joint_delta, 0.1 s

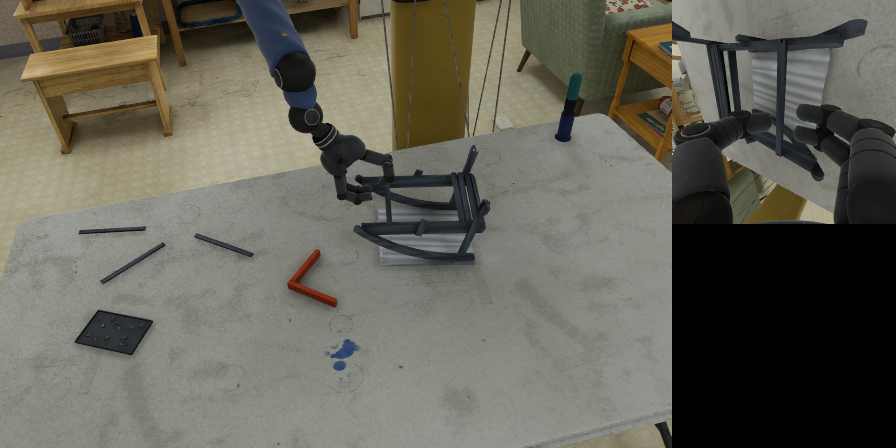R joints 83 63 -107 78 -45 31 -142, 822 -498 153, 16 56 -81, -22 -78 -58, 26, tips 0 -25 159, 15 23 160, -15 23 161. Torso joints 831. Base. Camera 1898 -788 1038, -74 12 -66, 23 97 -7

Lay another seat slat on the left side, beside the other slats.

R539474476521436416515501t500500500i500500500m500501500 B500500500
